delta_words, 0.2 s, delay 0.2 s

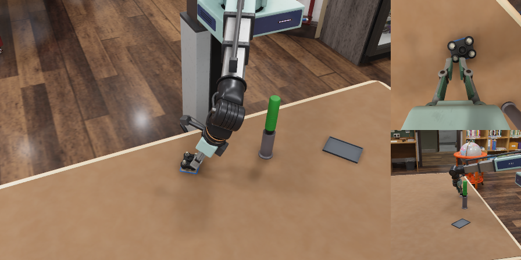R 7 827 805, -34 92 18, 44 -1 90, 15. Base. Camera 879, 0 66 75, 100 0 0

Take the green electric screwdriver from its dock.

R left 1 up 82 away 1 open 1
